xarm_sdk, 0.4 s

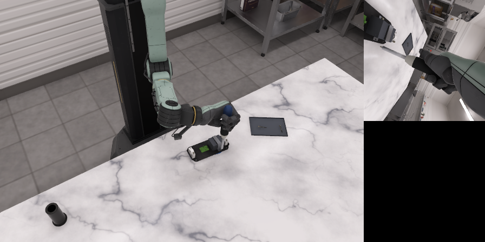R 578 54 178, 83 47 -32, -50 86 -4, 0, tips 79 114 95, 28 38 84, 6 37 70, -16 38 60. Camera 1016 -461 996, -55 34 -76, 53 85 0
arm.set_servo_cartesian([577.7, 54.0, 178.3, -173.1, 71.4, -143.3])
arm.set_gripper_position(0)
arm.move_thumb(79.4, 114.2, 95.1)
arm.move_index(27.7, 38.4, 83.6)
arm.move_middle(6.5, 37.4, 69.6)
arm.move_ring(-15.6, 37.6, 60.2)

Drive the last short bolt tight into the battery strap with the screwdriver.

arm.set_servo_cartesian([577.6, 54.0, 168.0, -172.7, 70.4, -142.6])
arm.move_thumb(79.0, 114.0, 95.8)
arm.move_index(27.9, 38.4, 79.4)
arm.move_middle(6.4, 40.4, 69.0)
arm.move_ring(-15.6, 40.5, 58.4)
